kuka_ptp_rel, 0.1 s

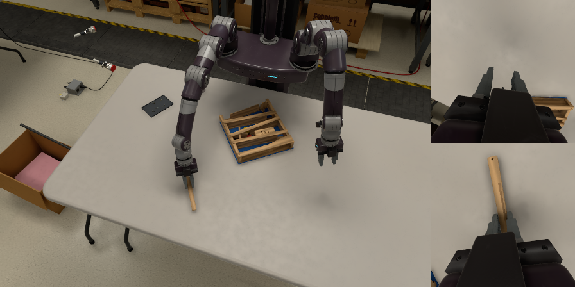R joints 3 86 5 48 25 26 -54, 652 -173 25, 30 17 -94, 51 -86 1, 19. L joints 22 42 14 93 -13 27 12, 467 376 181, 3 13 -99, 38 -92 -11, 42. Torso joints 776. Base. Camera 1390 255 1372, -58 -23 -78, -32 95 -4

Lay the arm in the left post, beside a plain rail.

R: PTP_REL {A1 0.00, A2 -2.65, A3 0.33, A4 2.72, A5 -2.97, A6 -0.76, A7 3.25}
R: GRIP(9.2)
L: PTP_REL {A1 -0.34, A2 -0.85, A3 5.05, A4 -2.82, A5 -14.36, A6 -3.92, A7 13.58}
